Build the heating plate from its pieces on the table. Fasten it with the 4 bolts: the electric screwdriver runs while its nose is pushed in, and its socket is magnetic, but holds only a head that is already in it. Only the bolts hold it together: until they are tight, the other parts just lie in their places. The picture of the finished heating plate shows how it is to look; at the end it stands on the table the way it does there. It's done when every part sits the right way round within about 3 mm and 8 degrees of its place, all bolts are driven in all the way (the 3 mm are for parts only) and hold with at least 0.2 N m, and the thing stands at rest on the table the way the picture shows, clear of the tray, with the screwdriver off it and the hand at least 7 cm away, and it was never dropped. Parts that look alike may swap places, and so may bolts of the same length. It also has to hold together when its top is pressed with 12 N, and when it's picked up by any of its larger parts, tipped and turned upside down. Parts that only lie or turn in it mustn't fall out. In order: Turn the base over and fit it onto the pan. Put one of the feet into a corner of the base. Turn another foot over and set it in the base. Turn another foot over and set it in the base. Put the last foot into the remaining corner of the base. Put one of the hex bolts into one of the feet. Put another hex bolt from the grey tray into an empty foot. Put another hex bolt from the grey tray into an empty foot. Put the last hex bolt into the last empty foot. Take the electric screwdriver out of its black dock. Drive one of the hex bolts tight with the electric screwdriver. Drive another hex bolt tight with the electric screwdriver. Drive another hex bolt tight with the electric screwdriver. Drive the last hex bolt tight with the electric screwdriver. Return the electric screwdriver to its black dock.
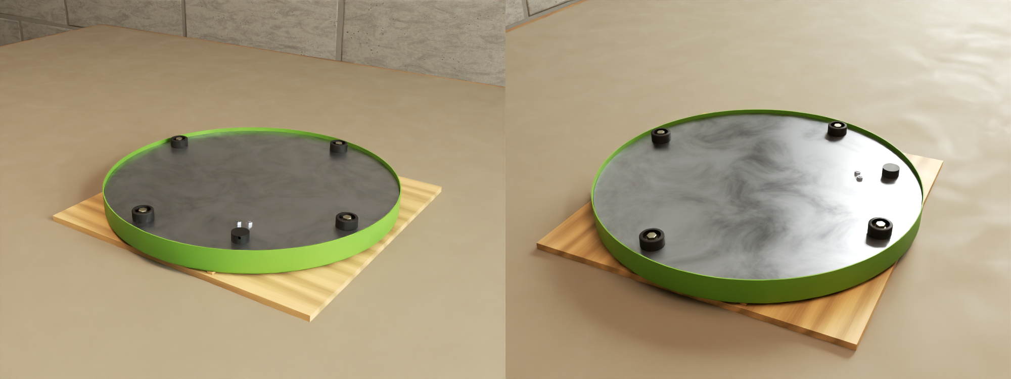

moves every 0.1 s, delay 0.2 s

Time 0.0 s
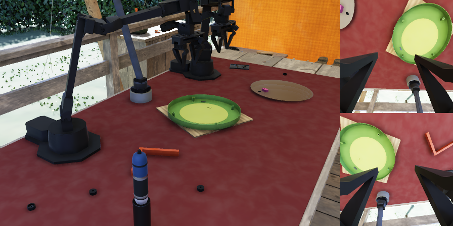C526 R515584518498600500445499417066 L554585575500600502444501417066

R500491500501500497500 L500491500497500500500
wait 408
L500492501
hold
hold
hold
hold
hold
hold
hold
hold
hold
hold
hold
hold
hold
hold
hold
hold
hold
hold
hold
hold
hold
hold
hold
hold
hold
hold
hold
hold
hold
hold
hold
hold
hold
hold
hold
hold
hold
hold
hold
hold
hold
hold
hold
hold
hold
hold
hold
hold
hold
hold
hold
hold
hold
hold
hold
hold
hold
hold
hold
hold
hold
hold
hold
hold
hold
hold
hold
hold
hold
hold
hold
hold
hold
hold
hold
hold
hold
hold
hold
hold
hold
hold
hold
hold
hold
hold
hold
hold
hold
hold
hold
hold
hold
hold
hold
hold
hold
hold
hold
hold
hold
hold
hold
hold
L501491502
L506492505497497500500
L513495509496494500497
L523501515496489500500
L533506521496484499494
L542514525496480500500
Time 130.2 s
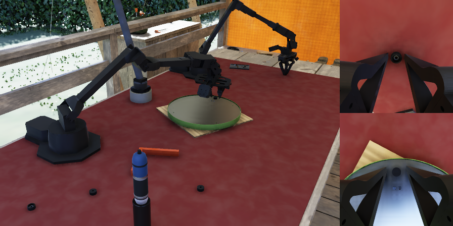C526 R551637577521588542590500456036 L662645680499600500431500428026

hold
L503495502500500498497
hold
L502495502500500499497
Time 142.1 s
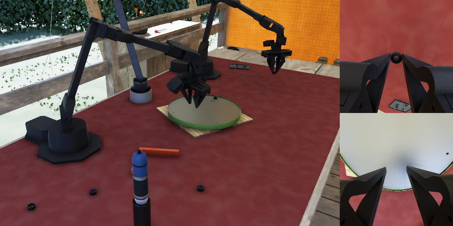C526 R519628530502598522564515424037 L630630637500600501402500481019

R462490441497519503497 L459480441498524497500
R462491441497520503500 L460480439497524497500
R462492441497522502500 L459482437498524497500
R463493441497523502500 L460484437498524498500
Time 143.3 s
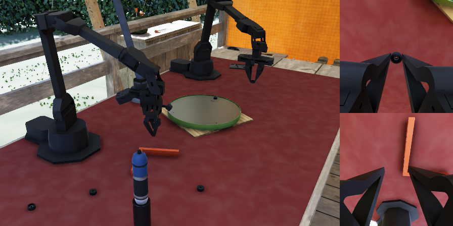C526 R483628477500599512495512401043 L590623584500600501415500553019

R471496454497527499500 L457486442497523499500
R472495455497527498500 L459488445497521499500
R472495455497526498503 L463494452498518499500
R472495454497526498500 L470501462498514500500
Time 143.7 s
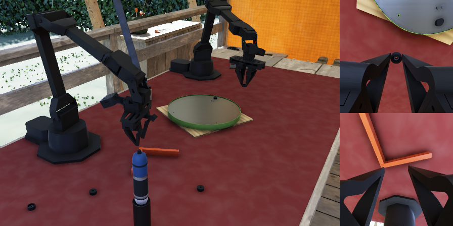C526 R473628462502600510466510406043 L576621568501600500430500572019

R473495453496527499495 L479511475498509500500
R473495453496527499500 L486516485498505500500
R474495452496526499500 L492515491
R474495451496526499500 L494512494
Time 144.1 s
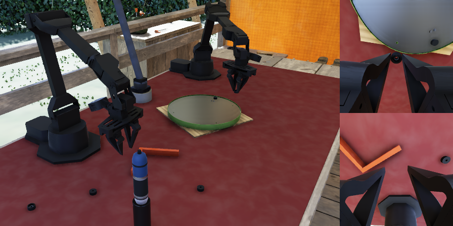C526 R464628448504600506441508419040 L568626559500600501439500580019

R473496449496526500500 L496508497499501500500
R474498451497525500500 L497503497
R476503455497521500500 L497499498
R479509463497517500500 L497497498
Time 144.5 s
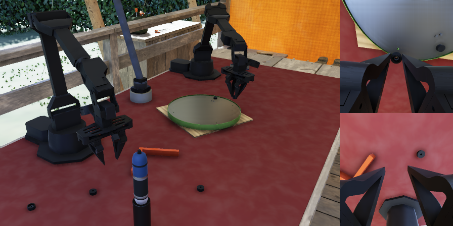C526 R455628434505600503421505439040 L567630558500600501440500580019

R484517474497511500500
R488522484498506500500
R492522492
R494519496
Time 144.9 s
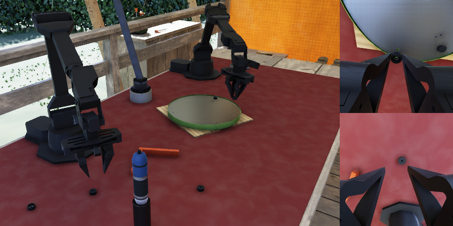C526 R449633426504600500413504451040 L567631558500600501440500580019

R496513497
R498508497
hold
hold
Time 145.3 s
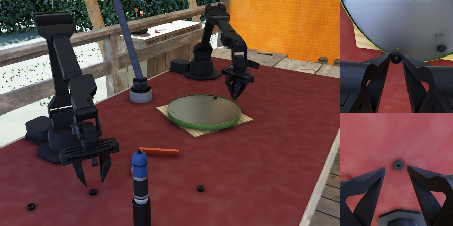C526 R447639425504600501413504451040 L567631558500600501440500580019

hold
hold
hold
hold
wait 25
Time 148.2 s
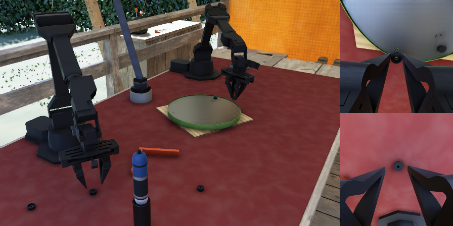C526 R447639425504600501413504451040 L567631558500600501440499580019

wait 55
L498494497
R500500498 L498495497
R499502498 L498497497
R499506498 L497501497
R498509499 L496505497
R498510499 L495508498
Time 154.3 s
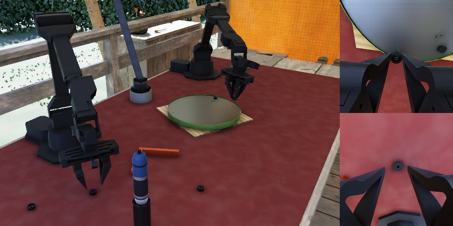C526 R447640425504600500413504451040 L567631558500600501440500580019

R497510499 L495508498
R498508498 L495507498
R498507498 L496505498
L496504498
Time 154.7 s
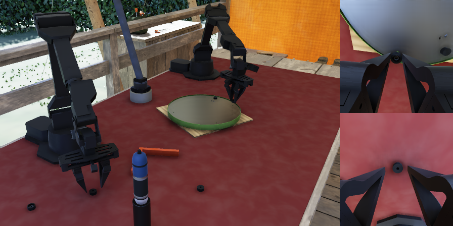C526 R447643425504600501413504451040 L567635558500600501441500580019

R499503499 L496502498
L496501498
hold
hold
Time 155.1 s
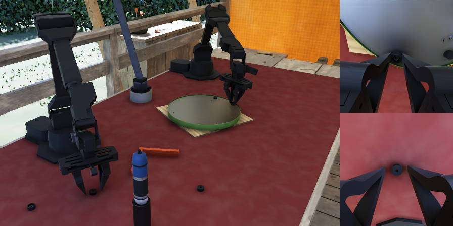C526 R446645425504600501413504451040 L566637558500600501440500580019

hold
R499499498499500500497
hold
R500499498499500500497
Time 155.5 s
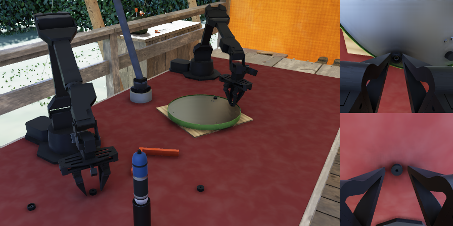C526 R446645425504600501413504451040 L566638558500600501441500580019

hold
R500498498500501499497
hold
R500498498500501499497
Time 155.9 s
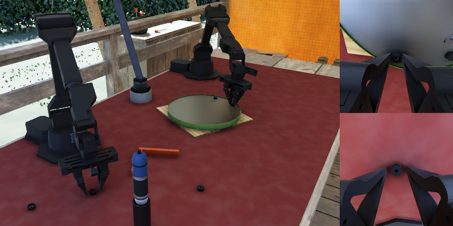C526 R446645425503600500413503451032 L566638558500600501441500580019

hold
R500498498499500500497
hold
R500498498499500500497
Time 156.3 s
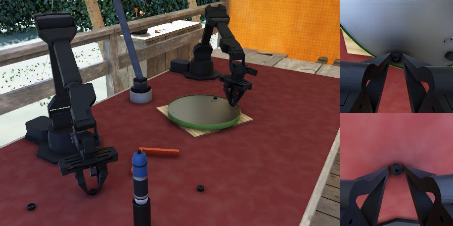C526 R446645425504600501413504452026 L566638558500600501441500580019

hold
R501498498499500499497
hold
R501498498499500499497
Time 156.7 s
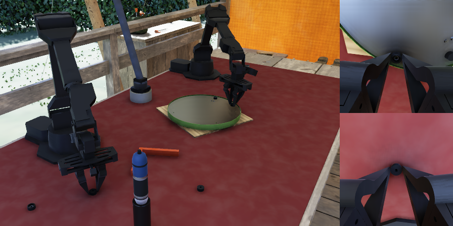C526 R446645425504600501413504451020 L566638558500600501441500580019

hold
R501498498499501499497
R501498498499501499497
hold
R501498498499500500497
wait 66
L497495497499500500515
L497495497499500500510
hold
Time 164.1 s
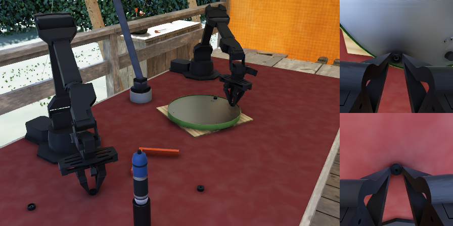C526 R446645425503600501413503451019 L566638558500600501441500580019

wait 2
R502493496498501499500 L498485494496500499500
R503487493497500498500 L498474492494500499500
R504479493 L498465491493500499500
R505471493 L497457490493500500504
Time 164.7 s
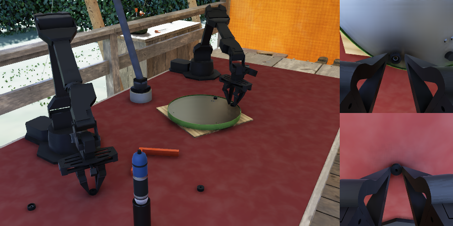C526 R446645425503600501413504451019 L566639558500600502440499580029

R508465497498500496500 L495450487491498503500
R512462504501499494500 L492449486490496507500
R519462513506499491500 L487450482488493511500
R525463521510499489500 L482451479487491515500
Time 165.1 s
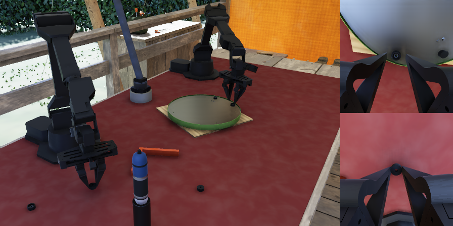C526 R447638426505600502413506452019 L564632557497600499440499580033

R530465529514500486500 L479452476485489518500
R533467534516500485500 L475453474484489520500
R534468537517500484500 L473452473483488521500
R535468538518500483500 L473452473483488521504
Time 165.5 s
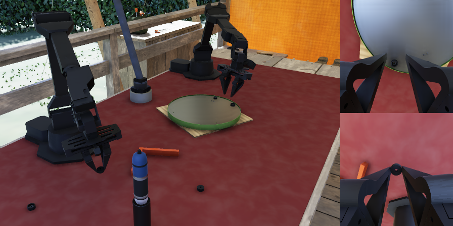C526 R454629435517597518414523454019 L557624552480597489432494574033

R534469540519500483500 L472453475484488522500
R533470542520501483500 L472455476485488522500
R532471543520501483500 L470456477485489522500
R531472543520501484500 L467457478486489522500
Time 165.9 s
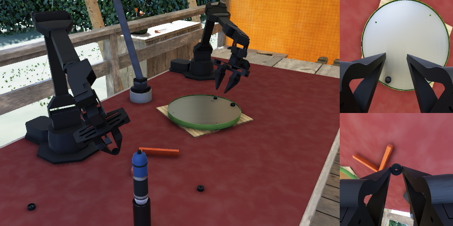C526 R463622448532587538419546463019 L548617545460588475426486566037

R530472543520501484500 L465457478486490522500
R530472542520501484500 L464456478485490522500
R531471542520501483500 L463455479485490522500
R531472542520501483500 L464455479484490522500
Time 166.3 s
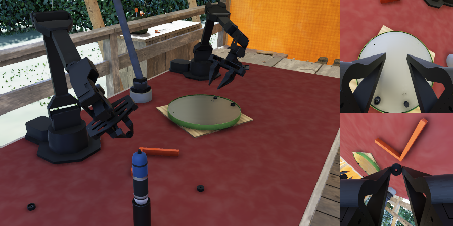C526 R472615461545570555427565477019 L539610538445574460423475559037

R531472543520501484500 L465454480484490522500
R531473543521502484500 L466454480485490522500
R531474543521502484500 L466458479486489522500
R531474542522502484500 L466465478487489523500
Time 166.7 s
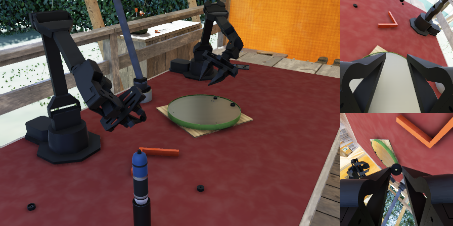C526 R482607473556548567438579494019 L529603531436554446424464554037

R530474541522502485500 L466467478488489523500
R530474541522502485500 L467467479488489523500
R530474541521502485500 L467468477489490521500
R530474541521502485500 L468468475489491519500
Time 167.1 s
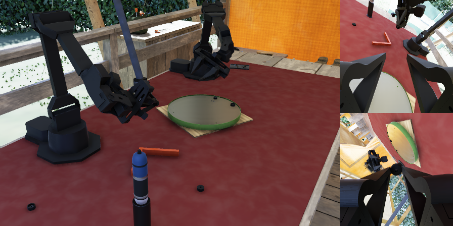C526 R491600486563523574452586515019 L519595524433531433428453550037

R528476538520503486500 L469472475491493515500
R526478535519503487500 L472474474492495511500
R521482528516502489500 L476478476494497507500
R516486520512502492500 L481483480
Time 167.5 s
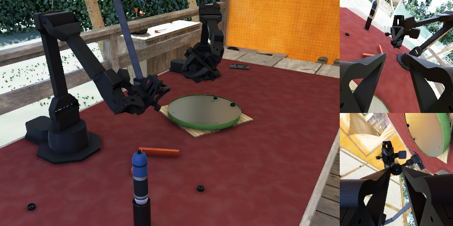C526 R500594499566497575465587534019 L510591517435514425432444548037

R510490512 L486485485
R506493505504501497500 L491485490
L494485494
R501496501
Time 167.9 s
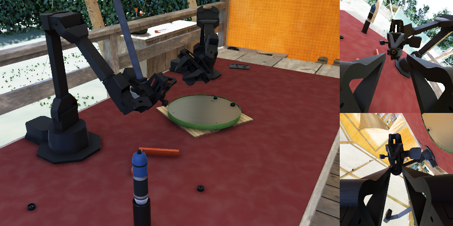C526 R504591504567486573470585543019 L505590512436512424433443548037

hold
hold
hold
hold
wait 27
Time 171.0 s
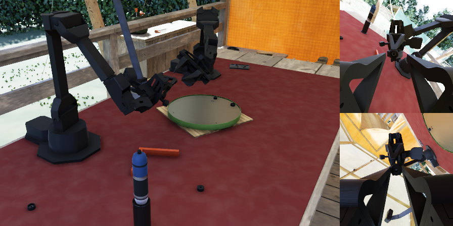C526 R504591504567486573470585544019 L505590511436512424433443548037

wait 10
L496485498
L495486497
L493487494
L491487492
L490488491
L491487491
L492487492
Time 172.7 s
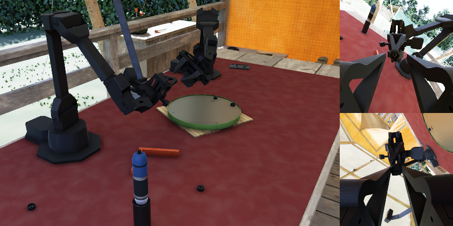C526 R504591504567486573470585544019 L504591509436512424433443548037

L493486494
L494485496
hold
L495484499
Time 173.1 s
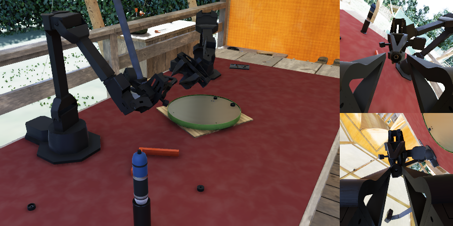C526 R504591504567486573470585544019 L503592507436512424433443548037

hold
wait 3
L496483500497501501497
hold
hold
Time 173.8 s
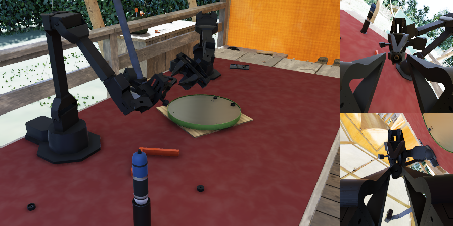C526 R504591504567486573470585544019 L503592507436512424433443548037

L496483500497501501497
hold
L497483500497500501497
hold
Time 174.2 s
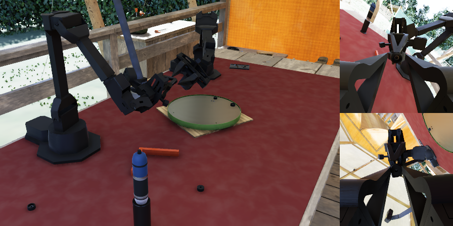C526 R504591504567486573470585544019 L502592507436512424433443548031

L497483500497500501497
hold
L496483501497501501497
hold
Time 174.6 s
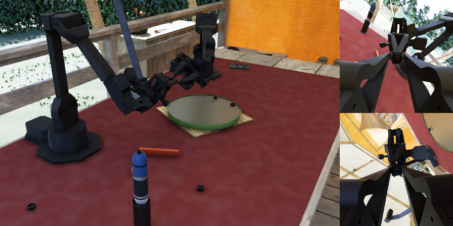C526 R504591504567486573470585544019 L503592506436512424433443547025

L496483501497501501497
hold
L497483500497500501497
hold
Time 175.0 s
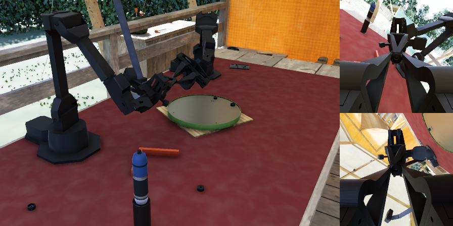C526 R504591504567486573470585544019 L502592506436512424433443548019

L497483500497500501497
hold
L497483500497500501497
hold
hold
hold
R500495501
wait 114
L497483501
hold
hold
hold
hold
hold
hold
hold
hold
hold
R500495502500500497515
hold
hold
hold
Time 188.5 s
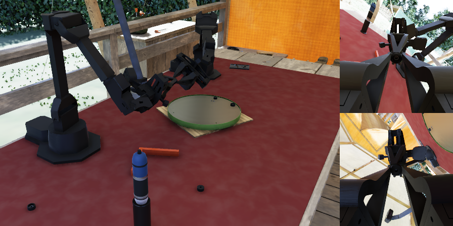C526 R504591504567485573471585544028 L502592506436512424433443548019

R499496500 L498481502
R497496497 L502475504496500501500
R494497493 L506471507495500501500
R490498487499500499500 L509470511
R488499480498501500500 L512468515496499500500
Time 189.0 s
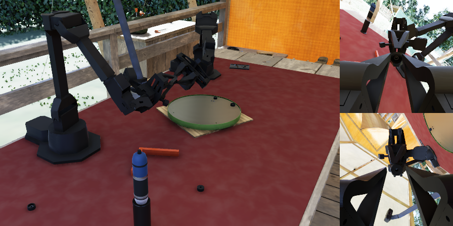C526 R504591504566485573471585544034 L502593506436512424433443547019

R489500474495500501500 L515470520500497499500
R493501470492499503500 L514476525504496497500
R500505466487498506500 L510482532509495495500
R507508464483498509504 L507487538513495493500
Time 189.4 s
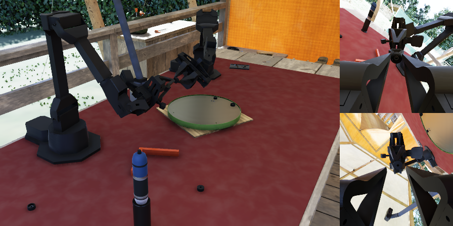C526 R501593498567488573469585542034 L505593510437515424432442545019

R512511462479498510500 L507491542516494491500
R514512462478498511500 L506494544517494489500
R515512462477497512500 L506496544517494488500
R515513461477497513500 L507497543517494488500
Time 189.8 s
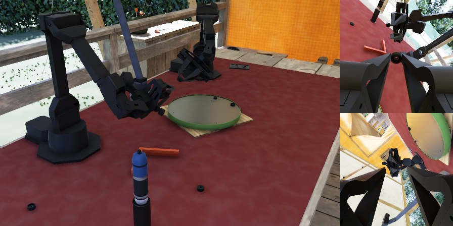C526 R502597488565508576458587526038 L508596521443534425426439529019

R516513461477497512500 L508498542517494488500
R516513461477497512500 L509498542518494488500
R517513463477497512500 L509499543518494487500
R517513464477497512500 L509499543518494487500
